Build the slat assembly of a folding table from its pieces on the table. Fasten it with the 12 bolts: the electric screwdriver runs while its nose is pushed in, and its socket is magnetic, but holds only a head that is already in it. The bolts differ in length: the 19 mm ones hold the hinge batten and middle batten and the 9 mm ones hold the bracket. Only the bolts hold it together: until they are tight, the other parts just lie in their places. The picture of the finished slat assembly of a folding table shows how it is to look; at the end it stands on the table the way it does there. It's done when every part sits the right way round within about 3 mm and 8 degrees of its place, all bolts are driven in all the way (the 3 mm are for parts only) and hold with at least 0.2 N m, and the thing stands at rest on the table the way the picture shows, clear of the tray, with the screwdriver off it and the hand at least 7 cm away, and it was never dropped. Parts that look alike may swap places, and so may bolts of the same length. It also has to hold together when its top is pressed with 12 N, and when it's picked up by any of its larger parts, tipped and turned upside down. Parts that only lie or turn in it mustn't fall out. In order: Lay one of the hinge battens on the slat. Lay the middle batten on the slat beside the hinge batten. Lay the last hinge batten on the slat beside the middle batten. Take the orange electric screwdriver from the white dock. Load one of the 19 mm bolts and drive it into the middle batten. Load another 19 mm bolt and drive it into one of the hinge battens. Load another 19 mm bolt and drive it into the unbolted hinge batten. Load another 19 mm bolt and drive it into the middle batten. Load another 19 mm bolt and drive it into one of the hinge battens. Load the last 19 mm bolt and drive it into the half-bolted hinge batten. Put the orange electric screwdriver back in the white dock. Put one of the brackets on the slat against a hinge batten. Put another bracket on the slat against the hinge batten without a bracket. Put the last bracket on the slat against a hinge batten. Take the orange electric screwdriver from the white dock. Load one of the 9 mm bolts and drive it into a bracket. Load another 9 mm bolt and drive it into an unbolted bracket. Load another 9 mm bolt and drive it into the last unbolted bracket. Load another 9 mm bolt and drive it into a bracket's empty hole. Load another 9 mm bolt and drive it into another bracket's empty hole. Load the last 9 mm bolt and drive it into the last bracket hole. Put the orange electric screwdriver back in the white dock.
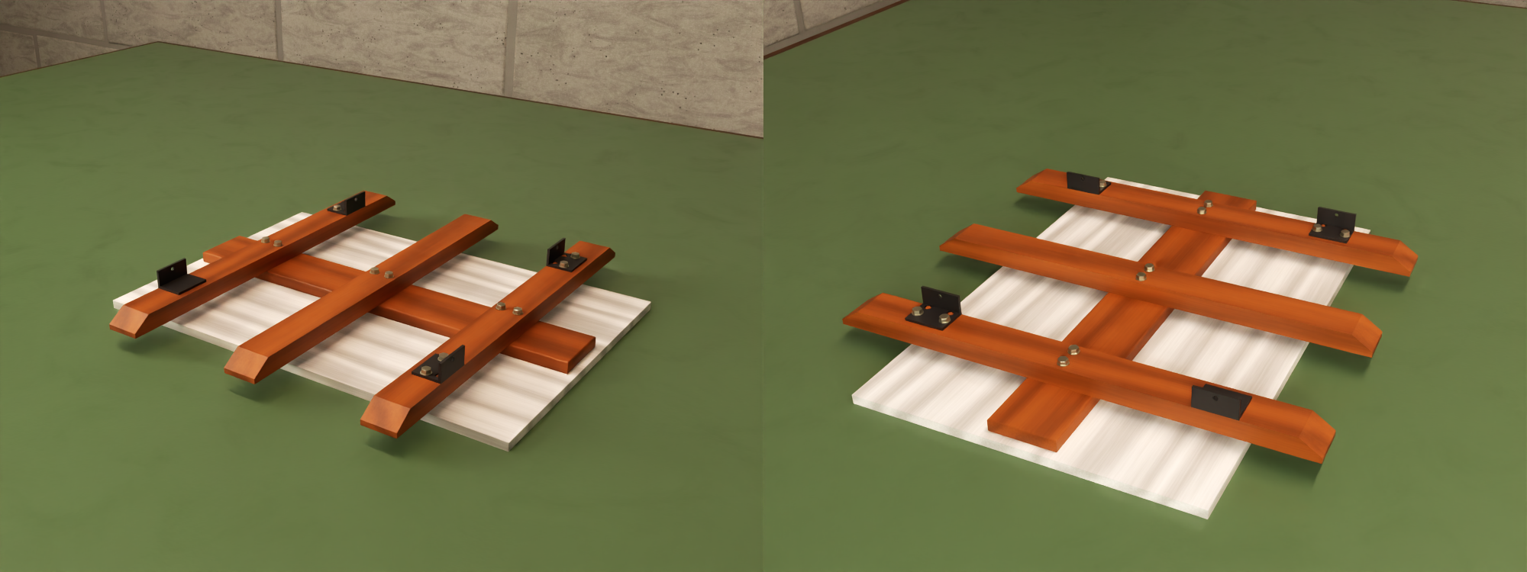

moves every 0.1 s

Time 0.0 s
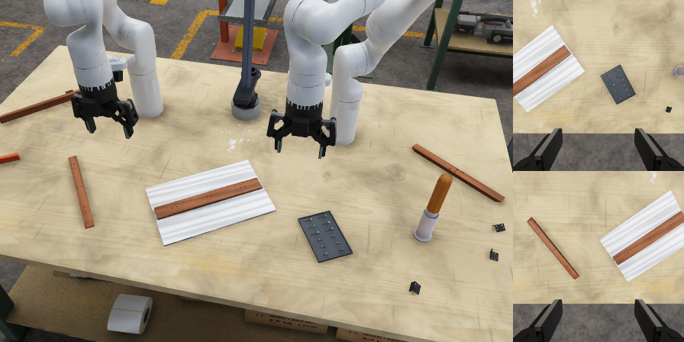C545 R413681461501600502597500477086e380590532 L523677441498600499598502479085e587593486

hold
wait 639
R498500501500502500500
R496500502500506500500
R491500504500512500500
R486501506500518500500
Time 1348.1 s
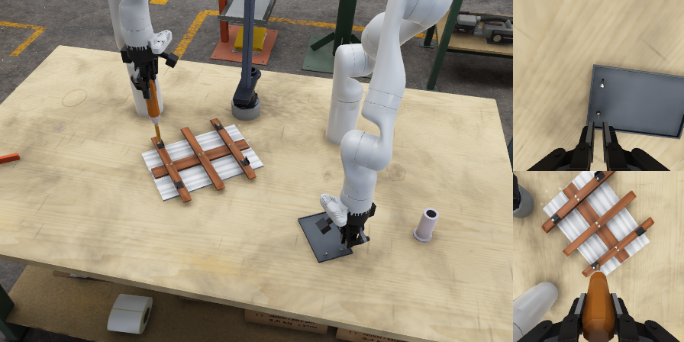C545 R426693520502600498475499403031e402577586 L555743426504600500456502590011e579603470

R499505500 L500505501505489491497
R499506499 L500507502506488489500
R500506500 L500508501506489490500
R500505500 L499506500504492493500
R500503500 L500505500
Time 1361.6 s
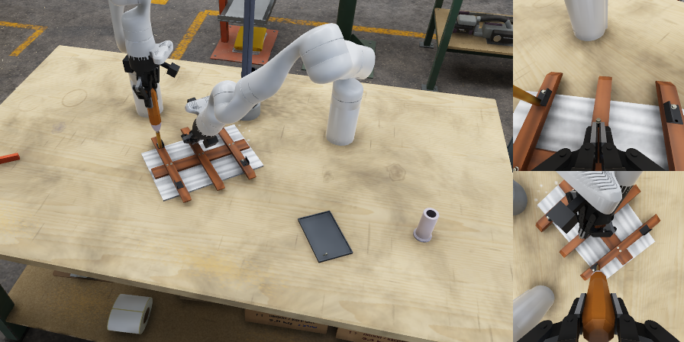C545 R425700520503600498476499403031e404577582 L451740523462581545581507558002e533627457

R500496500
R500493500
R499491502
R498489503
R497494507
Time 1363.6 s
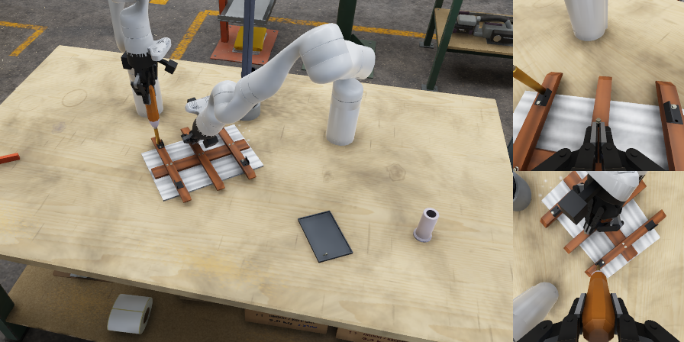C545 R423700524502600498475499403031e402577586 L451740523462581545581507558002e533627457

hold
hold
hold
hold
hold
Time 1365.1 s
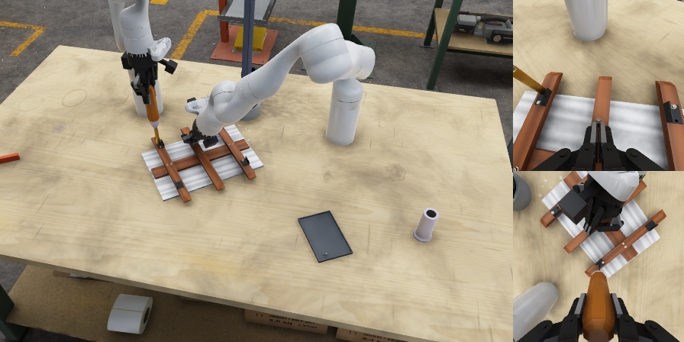C545 R423700524502600498475499403031e402577586 L451740523462581545581507558002e533627457

hold
hold
hold
hold
hold
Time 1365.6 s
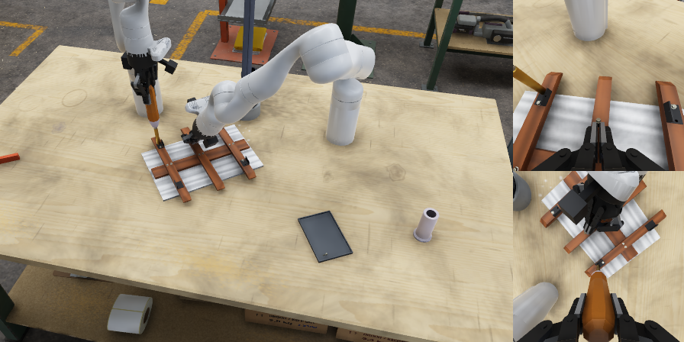C545 R423700524502600498475499403031e402577586 L451740523462581545581507558002e533627457

hold
hold
hold
hold
hold
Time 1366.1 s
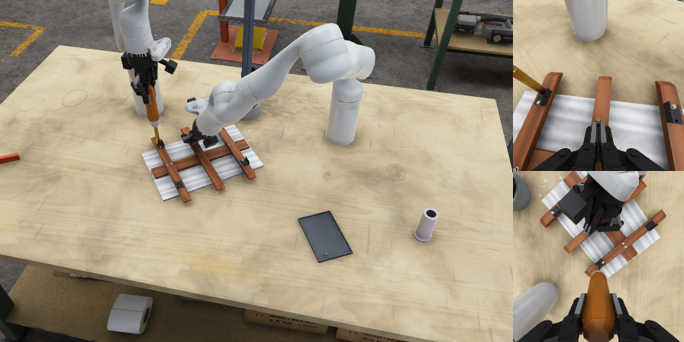C545 R423700524502600498475499403031e402577586 L451740523462581545581507558002e533627457

hold
hold
hold
hold
hold
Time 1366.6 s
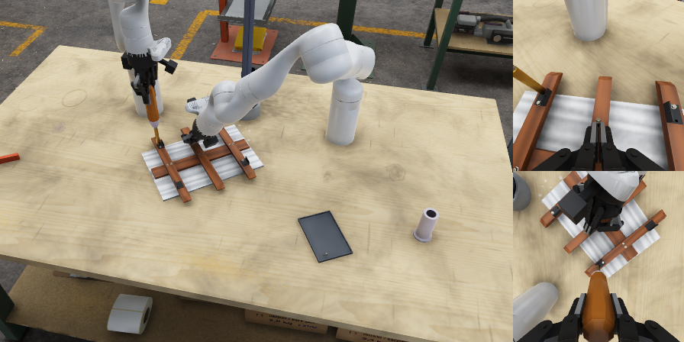C545 R423700524502600498475499403031e402577586 L451740523462581545581507558002e533627457

hold
hold
hold
hold
hold
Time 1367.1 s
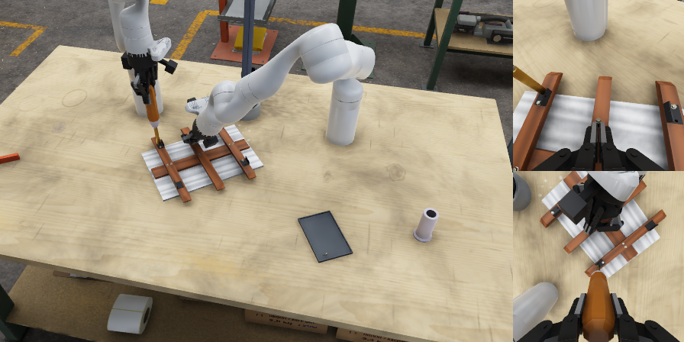C545 R423700524502600498475499403031e402577586 L451740523462581545581507558002e533627457

hold
hold
hold
hold
hold
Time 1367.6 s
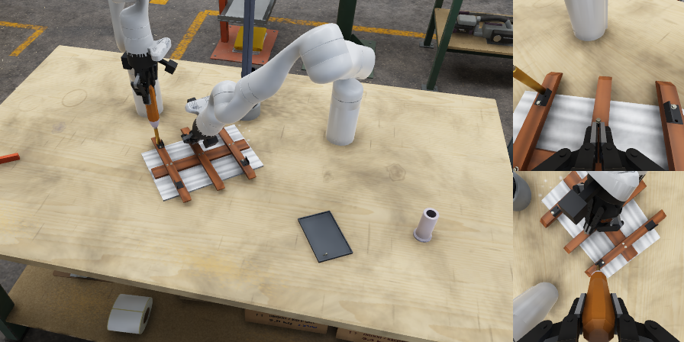C545 R423700524502600498475499403031e402577586 L451740523462581545581507558002e533627457

hold
hold
hold
hold
hold
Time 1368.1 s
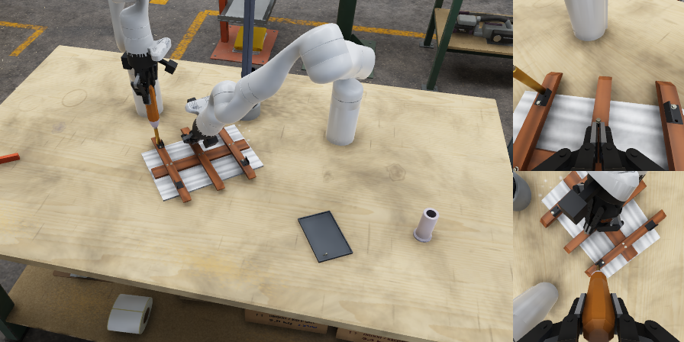C545 R423700524502600498475499403031e402577586 L451740523462581545581507558002e533627457

hold
hold
hold
hold
hold
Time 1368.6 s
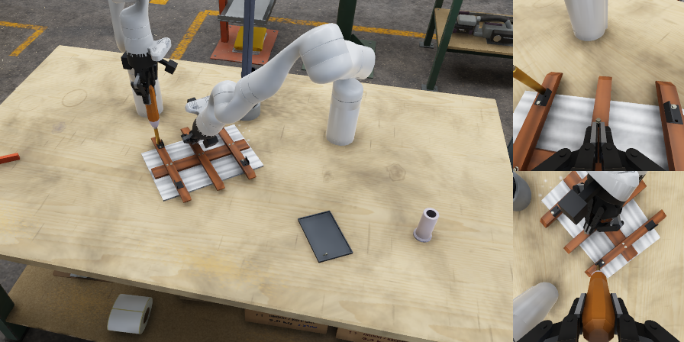C545 R423700524502600498475499403031e402577586 L451740523462581545581507558002e533627457

hold
hold
hold
hold
hold
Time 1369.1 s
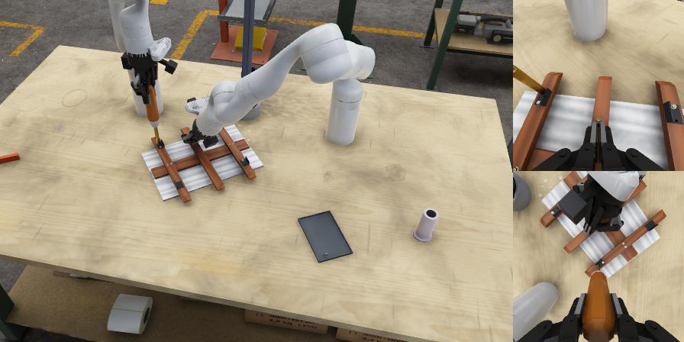C545 R423700524502600498475499403031e402577586 L451740523462581545581507558002e533627457

hold
hold
hold
hold
hold
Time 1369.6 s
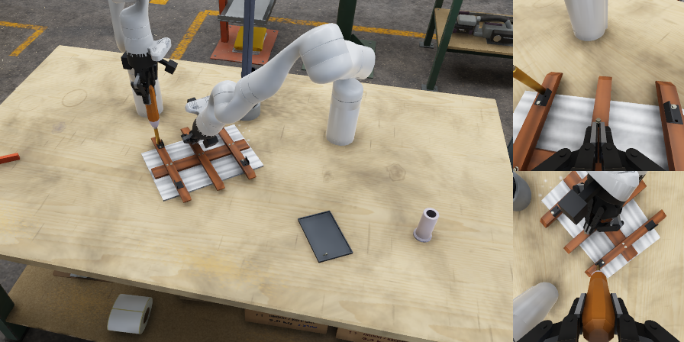C545 R423700524502600498475499403031e402577586 L451740523462581545581507558002e533627457

hold
hold
hold
hold
hold
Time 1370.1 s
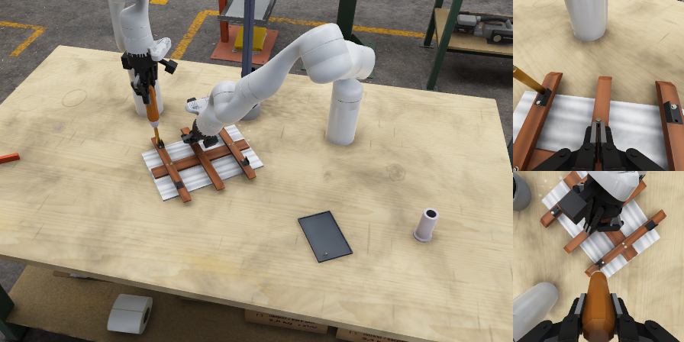C545 R423700524502600498475499403031e402577586 L451740523462581545581507558002e533627457

hold
hold
R499502501
R500501501
R500497501
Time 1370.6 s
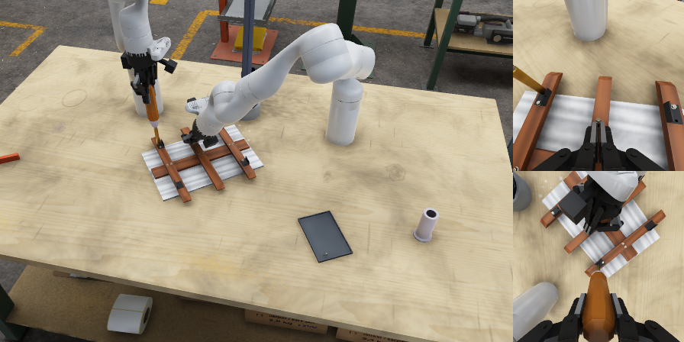C545 R423700524502600498475499403031e402577586 L451740523462581545581507558002e533627457

R500491500
R498484496500500499500
R495475489500501497500e494501508
R492473480498501494500
R489473471497501492500 L500500499
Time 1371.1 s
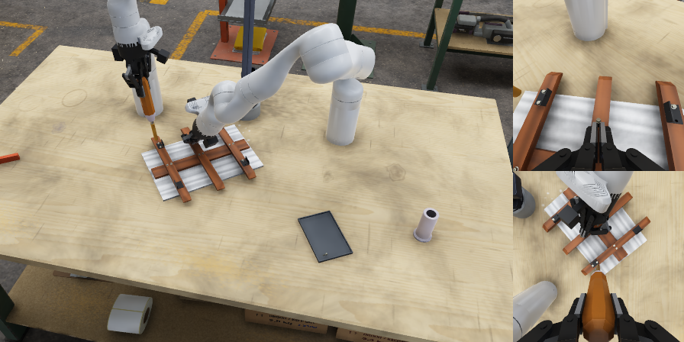C545 R421690518509600496475499403031e400578590 L451740523462581545581507558002e533627457

R490474463497502491500 L501494499
R494476458497502490500 L502486497499499500500
R501479456497502489500 L506476494499497500500
R508480456497502489500 L511469491500495499500
R517483458497502489500 L517467486501492499500
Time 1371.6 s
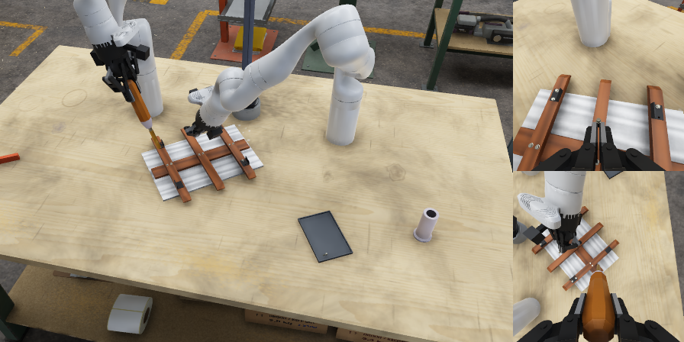C545 R421678496528596491471499404031e405576578 L455729520459581542578507562002e541618460

R524487461496502489500 L524470480501490499500
R530491465496502489500 L530476474502490500500
R536494469496502489500 L535482470502490500500
R543499476497502489500 L538488468502489500500
R547503484497502489500 L539492468502489500500
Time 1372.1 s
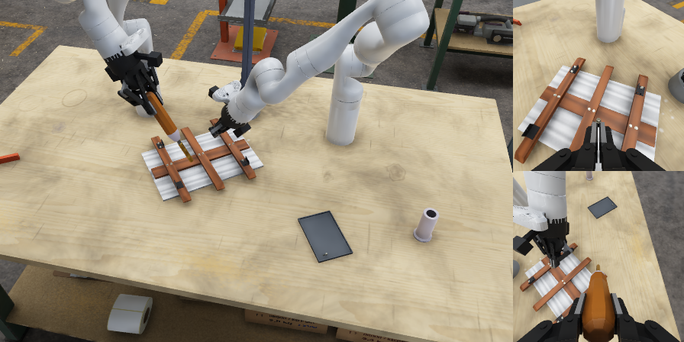C545 R437675480544589485468500405031e409577564 L470718507453581535565505576002e569609463

R548506491497501488500 L540496466502490500500
R547508498497501488500 L540498465502490500500
R547511506497502488500 L540501466502489500500
R546514513497502489500 L540503466502489500500
R541516516497501490500 L541506466503489500500
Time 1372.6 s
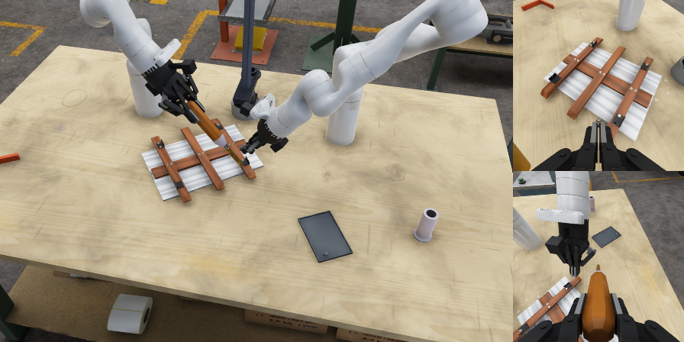C545 R462681479561577479465502406031e411577561 L492718488446580527549503587002e599610468

R535517514498501492500 L539507465503489501500
R527516510499501494500 L536509467502490501500
R520514507 L532511470502491501500
R512510503 L525511477502493500500
R507506502 L516508484501494500500
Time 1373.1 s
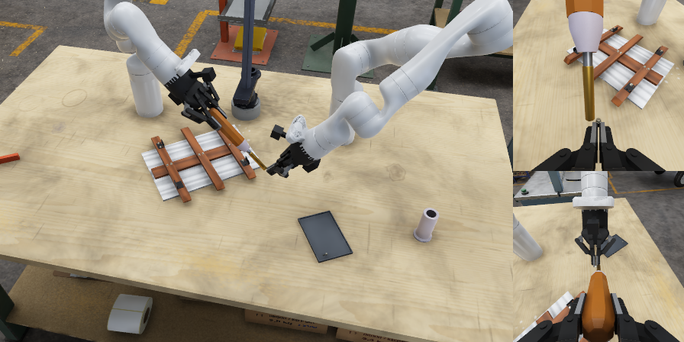C545 R476689482567571477464503407031e413578557 L510723471440577521532500595002e620619473

L508505491
hold
R500499500 L501499499
R500499500500500499500 L500500501
hold
